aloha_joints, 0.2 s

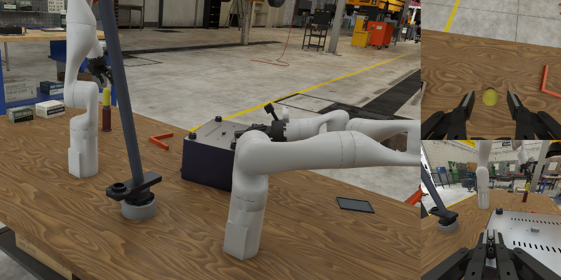R joints -54 82 -79 113 5 55 95, 339 -139 211, -39 89 -24, 91 40 -1, 8. L joints -38 11 19 117 -42 39 77, 406 618 239, 49 8 -87, 16 -99 0, 57. Camera -730 -706 627, 79 51 -35, 57 -82 10
[-0.660, 0.192, 0.331, 2.046, -0.740, 0.676, 1.351, 0.66, -0.942, 1.436, -1.387, 1.967, 0.091, 0.957, 1.666, 0.10]

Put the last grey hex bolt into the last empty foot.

[-0.659, 0.192, 0.331, 2.046, -0.740, 0.676, 1.351, 0.66, -0.942, 1.441, -1.382, 1.967, 0.095, 0.955, 1.669, 0.00]
